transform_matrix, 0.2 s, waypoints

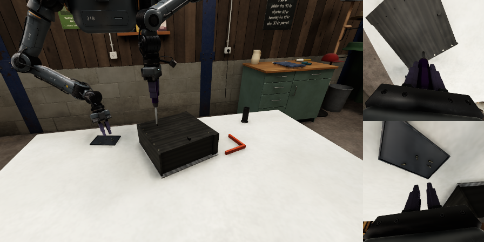R 278 -96 74, 40 18 -90, -39 92 1, 20. L 449 169 325, 1 0 -100, 88 -48 1, 27. Base. Camera 1208 74 581, -85 24 -46, 28 96 -2
right matrix: -0.827 -0.390 0.405 0.278 -0.345 0.921 0.180 -0.096 -0.443 0.009 -0.896 0.074; gripper: 0.020
left matrix: 0.476 0.880 0.006 0.449 0.880 -0.476 -0.004 0.169 0.000 0.007 -1.000 0.325; gripper: 0.027
base: 0.000 0.000 0.000

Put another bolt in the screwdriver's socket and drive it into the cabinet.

right matrix: -0.876 -0.349 0.334 0.251 -0.331 0.937 0.111 -0.111 -0.352 -0.013 -0.936 0.050
left matrix: 0.475 0.880 0.003 0.457 0.880 -0.475 0.000 0.220 0.001 0.003 -1.000 0.324; gripper: 0.000
